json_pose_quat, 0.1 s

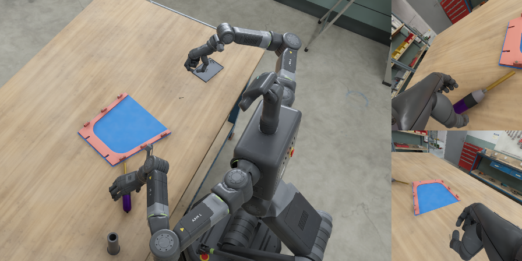R 453 -272 193, -13 32 -94, 93 36 0, 2, tips 18 34 106, 18 59 108, 6 43 74, -10 40 66, -21 39 59. L 441 323 69, 0 0 -100, -83 -55 0, 69, tips 15 -6 125, 20 -89 125, 4 -90 125, -12 -90 122, -28 -92 108. Base. Camera 1 1030 1631, 17 -57 -80, -89 -44 12
{"right": {"position": [0.453, -0.272, 0.193], "rotation": [0.145, -0.556, -0.813, -0.099], "gripper": 0.002, "thumb": [0.018, 0.034, 0.106], "index": [0.018, 0.059, 0.108], "middle": [0.006, 0.043, 0.074], "ring": [-0.010, 0.040, 0.066], "little": [-0.021, 0.039, 0.059]}, "left": {"position": [0.441, 0.323, 0.069], "rotation": [0.001, -0.881, 0.473, 0.001], "gripper": 0.069, "thumb": [0.015, -0.006, 0.125], "index": [0.020, -0.089, 0.125], "middle": [0.004, -0.090, 0.125], "ring": [-0.012, -0.090, 0.122], "little": [-0.028, -0.092, 0.108]}, "base": [0.000, 0.000, 0.000]}

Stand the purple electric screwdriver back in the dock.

{"right": {"middle": [0.006, 0.044, 0.074], "ring": [-0.010, 0.040, 0.065]}, "left": {"position": [0.441, 0.325, 0.051], "gripper": 0.049, "thumb": [0.016, -0.013, 0.124], "index": [0.021, -0.085, 0.125], "middle": [0.004, -0.087, 0.125], "little": [-0.027, -0.092, 0.109]}}
